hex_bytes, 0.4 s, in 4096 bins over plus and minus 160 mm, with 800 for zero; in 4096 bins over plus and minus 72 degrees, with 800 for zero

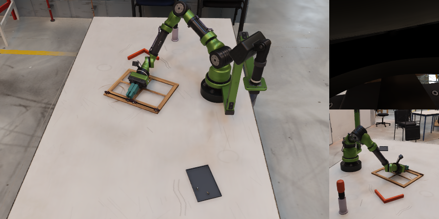R -178 1008 1159, -43 30 -85, 89 0 -45, 6. Camera 1043, 0 69 72, 100 1 0

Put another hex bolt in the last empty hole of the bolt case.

7FF800801800800800C69
